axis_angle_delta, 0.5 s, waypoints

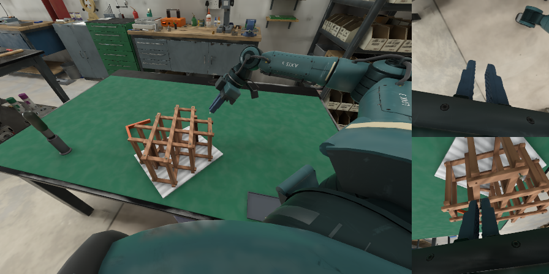R 492 -327 228, 27 46 -84, -86 51 0, 6. L 401 290 272, 1 0 -100, -98 -17 -1, 16. Base. Head -33 45. Camera 98 -44 558, 60 -38 -71, -54 -84 0

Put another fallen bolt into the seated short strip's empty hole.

right position: 0.0 0.0 -2.0; rotation: 0.83 -0.12 -0.54 0.1; gripper: 0.0
left position: 0.0 0.0 0.0; rotation: 0.83 0.28 -0.49 0.4
base: 0.0 0.0 0.0
head: 0.1 0.0
